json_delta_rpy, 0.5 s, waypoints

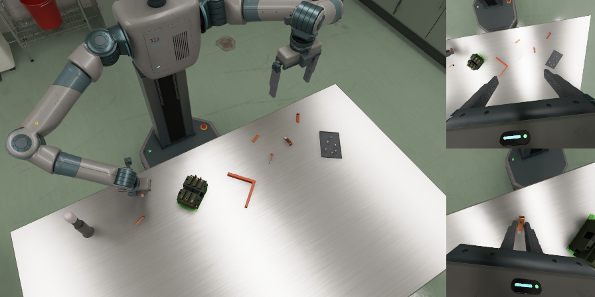R 429 -334 20, -22 12 -97, 47 88 0, 22. L 558 255 504, 0 0 -100, 0 100 0, 128. Base. Camera 1089 -296 1293, -46 25 -85, 48 88 0

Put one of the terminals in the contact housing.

{"right": {"position": {"x": 0.2, "y": 0.2, "z": -2.6}, "rotation": {"roll": 0.0, "pitch": 0.1, "yaw": 0.0}, "grip": 0.08}, "left": {"position": {"x": -0.2, "y": 0.0, "z": 0.1}}}
